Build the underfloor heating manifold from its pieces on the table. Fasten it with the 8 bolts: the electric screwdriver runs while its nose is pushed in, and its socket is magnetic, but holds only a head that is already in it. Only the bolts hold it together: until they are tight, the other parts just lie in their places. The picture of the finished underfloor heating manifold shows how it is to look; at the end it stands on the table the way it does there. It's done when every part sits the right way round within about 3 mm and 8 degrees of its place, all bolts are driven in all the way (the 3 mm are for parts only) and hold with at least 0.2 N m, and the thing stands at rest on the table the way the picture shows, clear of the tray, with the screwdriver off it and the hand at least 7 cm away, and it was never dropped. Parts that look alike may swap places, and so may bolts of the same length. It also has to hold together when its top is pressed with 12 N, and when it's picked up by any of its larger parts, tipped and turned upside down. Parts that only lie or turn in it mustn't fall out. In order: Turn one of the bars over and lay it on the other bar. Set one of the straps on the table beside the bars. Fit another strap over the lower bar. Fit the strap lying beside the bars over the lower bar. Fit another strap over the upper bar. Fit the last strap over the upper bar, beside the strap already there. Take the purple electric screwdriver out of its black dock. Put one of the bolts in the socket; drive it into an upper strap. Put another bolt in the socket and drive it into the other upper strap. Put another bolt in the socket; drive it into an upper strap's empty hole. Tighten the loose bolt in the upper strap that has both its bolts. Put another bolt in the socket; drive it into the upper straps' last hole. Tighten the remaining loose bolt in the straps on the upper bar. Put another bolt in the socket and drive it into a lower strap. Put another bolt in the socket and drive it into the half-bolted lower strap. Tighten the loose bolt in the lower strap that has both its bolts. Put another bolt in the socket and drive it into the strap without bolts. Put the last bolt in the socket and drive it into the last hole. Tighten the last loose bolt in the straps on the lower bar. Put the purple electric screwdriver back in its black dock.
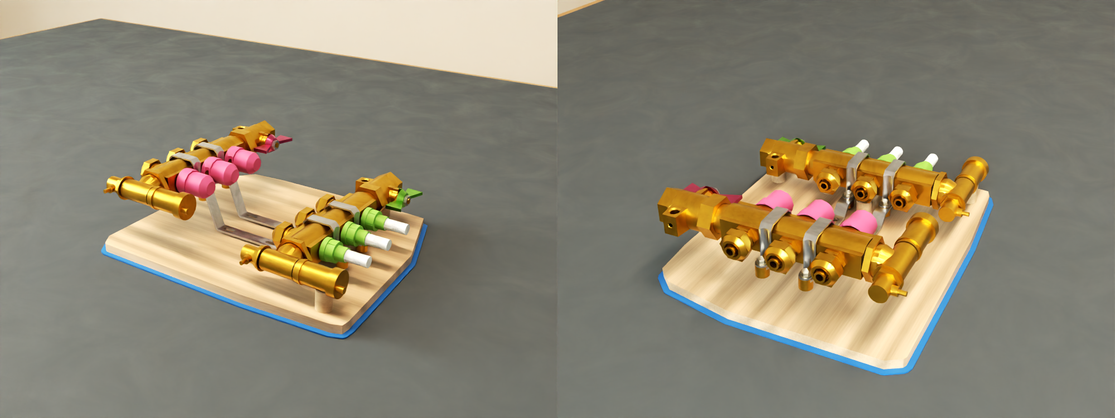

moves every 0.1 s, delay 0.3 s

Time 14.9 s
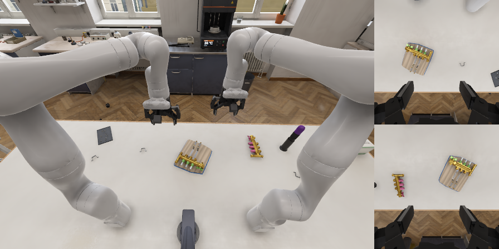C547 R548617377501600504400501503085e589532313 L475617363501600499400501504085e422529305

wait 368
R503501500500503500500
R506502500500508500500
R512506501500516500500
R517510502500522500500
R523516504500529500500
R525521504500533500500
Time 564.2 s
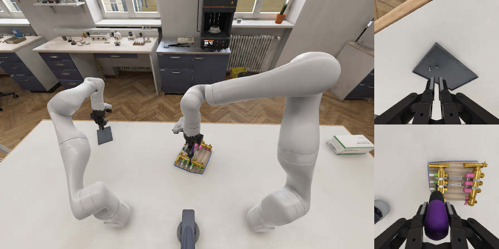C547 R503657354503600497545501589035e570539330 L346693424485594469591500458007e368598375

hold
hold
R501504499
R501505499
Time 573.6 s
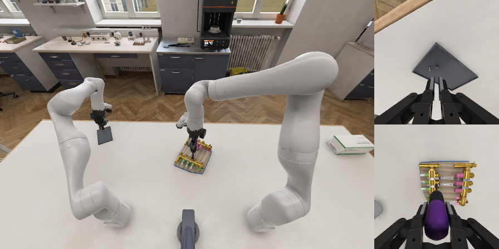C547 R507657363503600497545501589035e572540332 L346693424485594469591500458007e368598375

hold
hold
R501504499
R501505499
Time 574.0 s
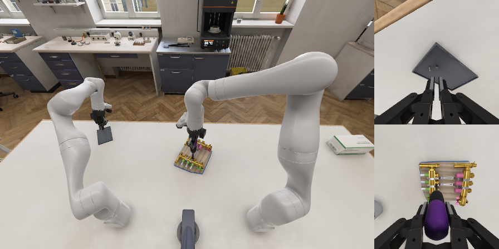C547 R507657363503600497545501589035e572540332 L346693424485594469591500458007e368598375

hold
hold
hold
R501501500
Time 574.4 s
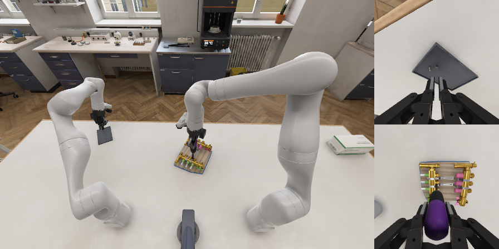C547 R507657362503600497544501590035e572540332 L346693424485594469591500458007e368598375

R501500500
R501500500
R501500500
hold
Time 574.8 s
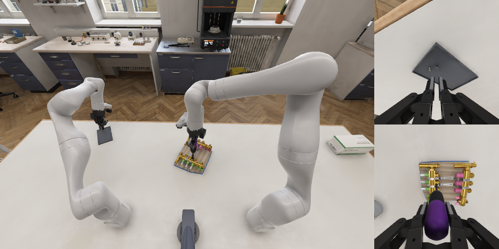C547 R507656363503600497545501590035e572540332 L346693424485594469591500458007e368598375

hold
hold
hold
R500501500
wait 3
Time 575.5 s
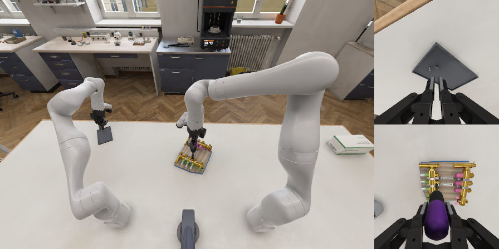C547 R507656363503600497545501589035e572540332 L346693424485594469591500458007e368598375

hold
hold
hold
hold
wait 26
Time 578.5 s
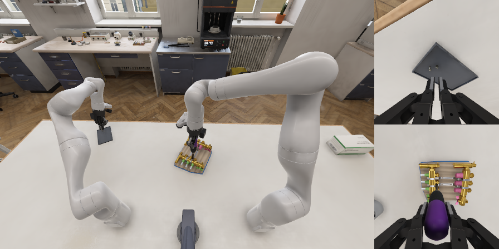C547 R507656363503600497545501589035e572540332 L346693424485594469591500458007e368598375

hold
hold
hold
hold
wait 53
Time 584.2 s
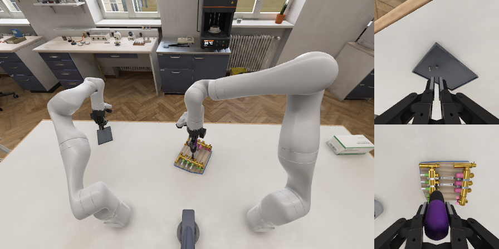C547 R507656363503600497545501589035e572540332 L346693424485594469591500458007e368598375

hold
hold
hold
hold
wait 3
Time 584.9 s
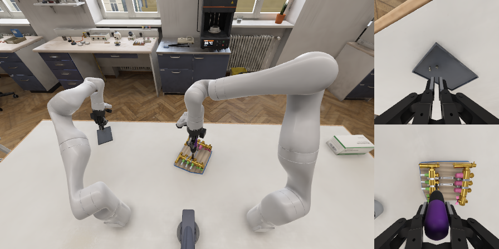C547 R507656363503600497545501589035e572540332 L346693424485594469591500458007e368598375

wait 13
L500500500500500500510
L500501500500503499500
L500502500501507498500e494498495
L501502500502513497500
L501502500502519495500
L502502500502526493500
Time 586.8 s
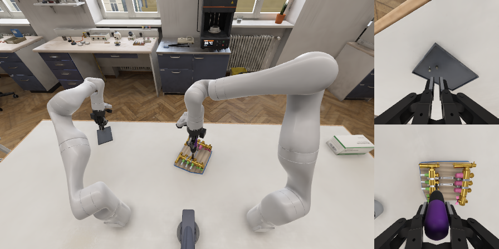C547 R507656363503600497545501589035e572540332 L346694424485594469589500455018e368598375

L501503499503530492500
L502502501504531492500e480489479
L502502501503531493500
L501503500503529493500e480497481
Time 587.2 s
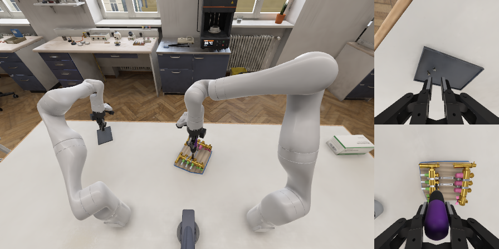C547 R507656363503600497545501589035e572540332 L346695424484596477570495429017e364593371

L502502501503528492500
L501503500503527493500
L502503500503526493500
L501502500503525493500
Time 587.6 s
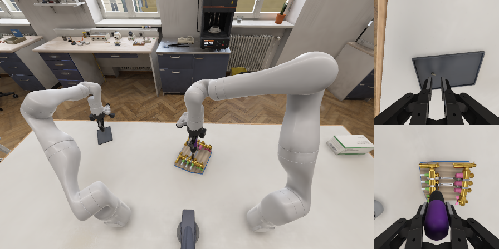C547 R507656363503600497545501589035e572540332 L347696425487598488531493405017e356590362

L501503500502524494500
L503505500502524494500e484510488
L502504500502522494500
L500505499502517495500
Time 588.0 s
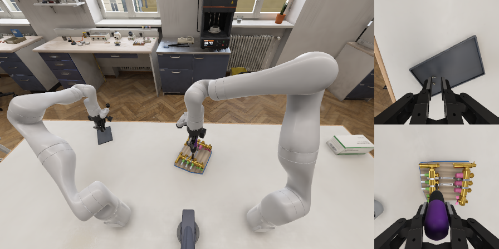C547 R507656363503600497545501589035e572540332 L348697425493600496492496400017e348590355

L503507500501512496500
L501506500501506499500
L500505501
L500504500500500500500
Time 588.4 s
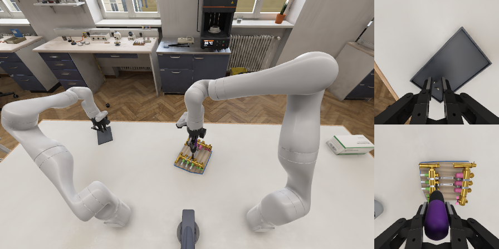C547 R507656363503600497545501589035e572540332 L349699425501600500463500407017e343594351

L500503500500500499492
L500500500500500500500
L500500500
hold
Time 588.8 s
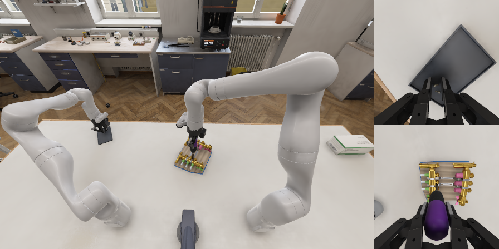C547 R507656363503600497545501589035e572540332 L349701425501600500460501408017e341595351

hold
hold
hold
hold
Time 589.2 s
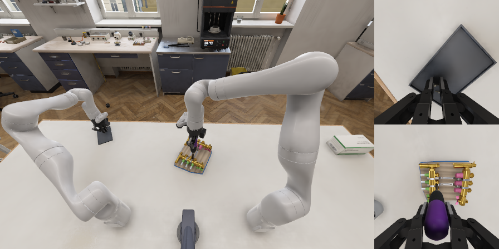C547 R507656363503600497545501589035e572540332 L349701425501600500460501408011e342595351

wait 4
L500500500
L500499500
L501497499
L502495497
L503495495
L504498493
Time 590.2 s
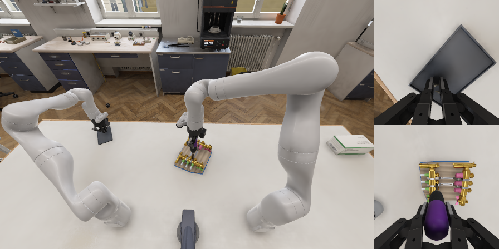C547 R507656363503600497545501589035e572540332 L349701425501600500460500408011e342595351

L505501493
L503503495
L502504497
L501503499
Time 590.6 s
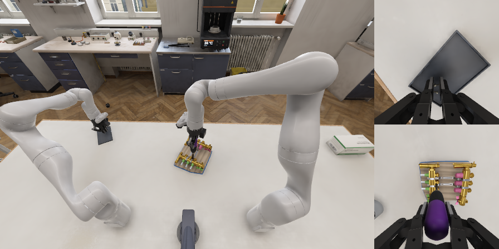C547 R507656363503600497545501589035e572540332 L350700423501600500460501408011e341593349

L500502500500500499506
hold
L500500500500500500500
hold
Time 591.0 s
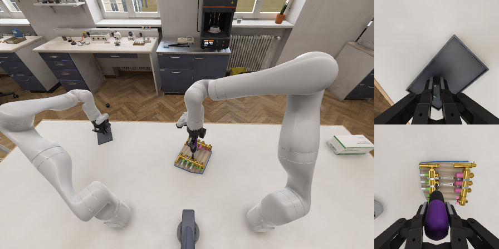C547 R507656363503600497545501589035e572540332 L351701422501600500460501408011e341593348

hold
L500497500
L500495499500498500492
L499493500500493500500
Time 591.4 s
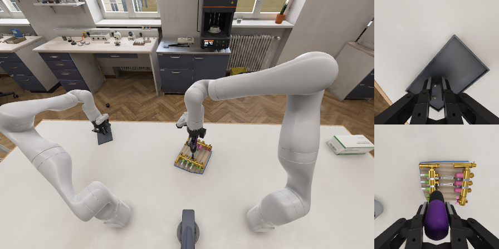C547 R507656363503600497545501589035e572540332 L351701422501600500460501408017e341593348

L499494499500487500500
L499495499500479500500e502495499
L499495499500473500500e507490501
L498496499500469500500e516479505
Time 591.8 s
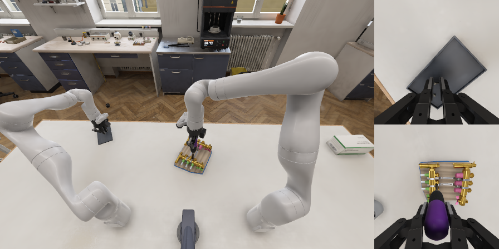C547 R507656363503600497545501589035e572540332 L351699422501600500464501407006e341592348

L497496499500467500500e525472508
L497497498500466500500e528472510
L497496499500465500500e529475511
L498496499500466500500e530478512
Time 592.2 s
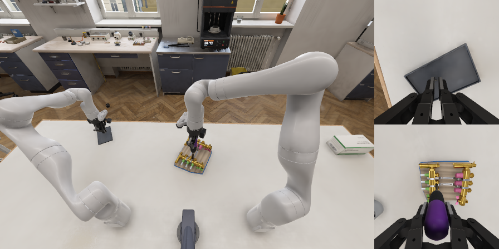C547 R507656363503600497545501589035e572540332 L351697421501600501501501400008e345586349

L497497499500466500500e531481513
L497497498500466500500e532483513
L498497499500468500500e528487511
L499497499500472500500
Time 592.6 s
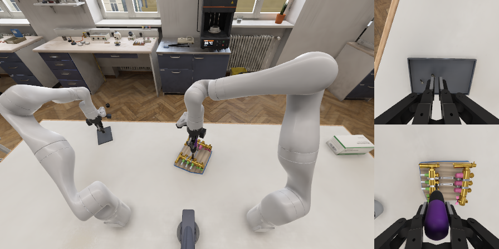C547 R507656363503600497545501589035e572540332 L349696420501600501551500414008e358575353

L499498499500478500500
L499499499500485500500
L499500499500492500500
hold
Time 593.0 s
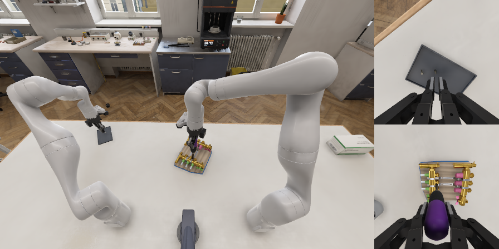C547 R507656363503600497545501589035e572540332 L348695420501600501585500447008e368570358

hold
hold
hold
hold
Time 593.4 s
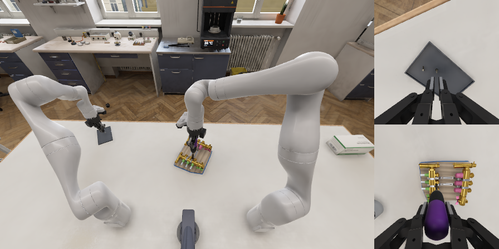C547 R507656363503600497545501589035e572540332 L348694420500600501592500460008e370570358

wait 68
R500499500 L500502500
R500498500 L500504500
R500495500 L500507499
R500491500 L500509499
R500485500 L500510500
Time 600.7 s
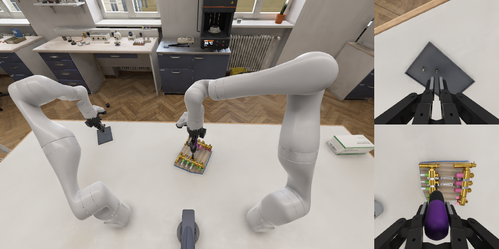C547 R507656363503600497545501589035e572540332 L348695420500600501592500460008e369570358

R499483500e505498497 L500510500
R500483500 L500508500
R500485500 L500506500
R500489500 L500503500
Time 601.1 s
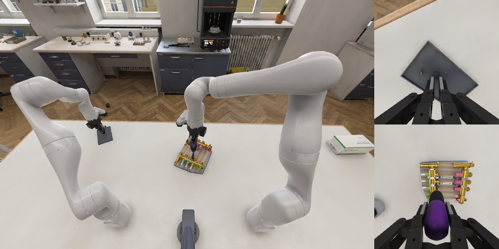C547 R507652363503600497545501589035e572539331 L348699419501600501592500460008e369571359

R500493500 L500502500
hold
hold
R500499500
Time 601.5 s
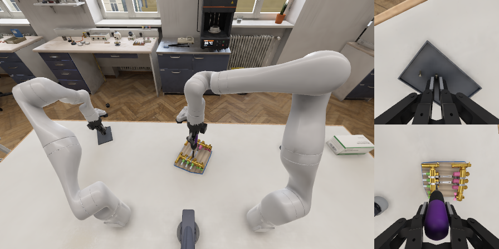C547 R507647362503600497545501589035e574538329 L348701419500600501592500460008e368573360

L500500500500499500495
hold
hold
hold
hold
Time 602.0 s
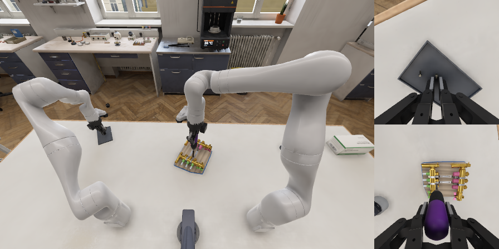C547 R507647363503600497545501589035e574538329 L348701419500600501592500460006e368573360

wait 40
R499498500
R497495500500499500500 L501498500
R494490501500497500500 L501495500500501500500
R486483503500494500500 L505488498500502499500
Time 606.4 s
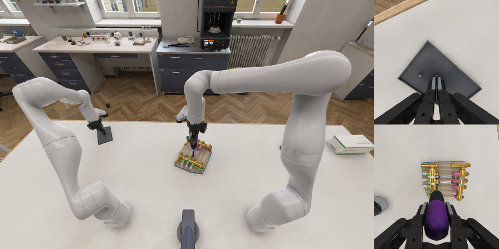C547 R507647363503600497545501589035e574538329 L348701419500600501592500461002e368573360

R477477505500491500500 L510483495500503496500
R468474507500487500500 L519479491501506493500
R462474509500484500500 L528479485501509489500
R456476510500482500500 L538482483502511486500
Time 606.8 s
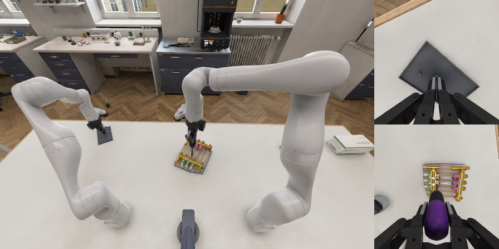C547 R504643363503600497541501591035e573539329 L349699419501600501591500459002e369571359

R455480510500482500500 L543485481503512485500
R459485509500484500500 L547489480504513484500
R466490507500486500500 L547492480505513483500
R476494505501490500500 L548495480506513483500
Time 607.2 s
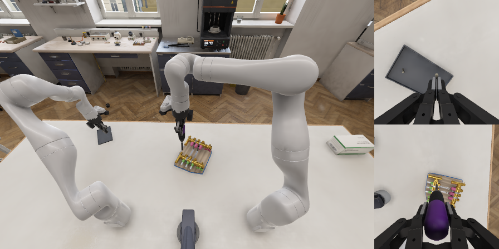C547 R489632366504600498519502598035e563544337 L361690413515599502585488448002e366565351

R485497503501494500500 L549496480506513483500
R493498502 L550496479507513483500
R497499500500499501500 L549495479507512483500
L549495479508511483500
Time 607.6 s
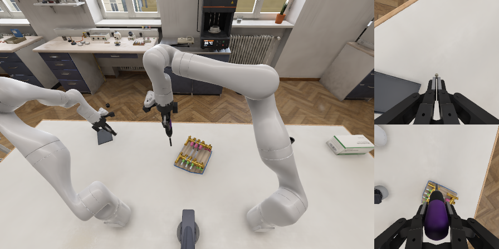C547 R475627369505600498498502600035e549553343 L381687405538593504569475432002e359563341

L549496480509511484500
L548497480510510484500
L548497480510509484500
L546497481510508484500
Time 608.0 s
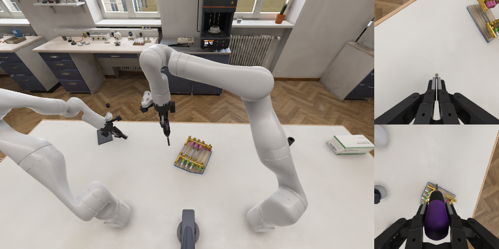C547 R473627369504600499496501600035e547553343 L402685396559581504548469418002e350567334

L546498481511508485500
L545499481511508485500
L546499480511507485500
L547499481511506485500
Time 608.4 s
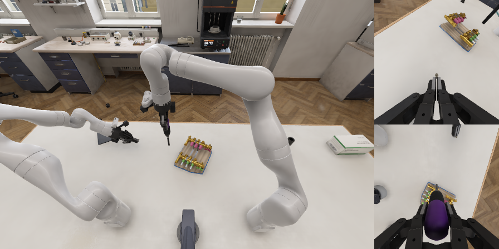C547 R473627369504600499496501600035e548553343 L423683388576565505529473408002e338578330

L549499482511505486500
L550500484511504487500
L550501485510503488500
L545501487508503491500
